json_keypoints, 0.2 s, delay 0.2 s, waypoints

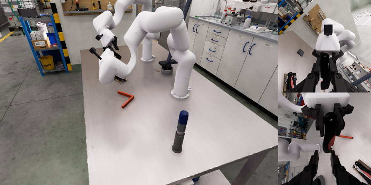R 452 67 283, -26 82 -51, 58 -29 -76, 30. L 510 124 293, -17 -97 19, -59 26 76, 20. Camera 621 1123 645, -26 -79 -56, -95 31 0
{"right": {"points": [483.0, -32.3, 343.5, 438.0, 73.9, 301.9, 466.8, 59.3, 263.7]}, "left": {"points": [531.4, 240.2, 270.5, 498.6, 129.3, 308.5, 522.3, 119.1, 277.9]}}

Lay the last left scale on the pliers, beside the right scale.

{"right": {"points": [482.5, -22.6, 334.6, 437.5, 83.7, 293.2, 466.6, 69.1, 254.8]}, "left": {"points": [531.5, 240.0, 270.6, 504.5, 126.7, 301.2, 516.6, 121.4, 285.5]}}
